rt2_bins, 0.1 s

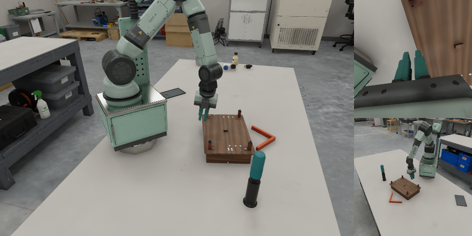R 141 282 128, -13 -4 -99, 62 78 -11, 13. Camera 920 -245 697, -76 39 -52, 46 89 -2

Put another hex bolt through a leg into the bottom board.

0 110 131 126 135 124 161 220
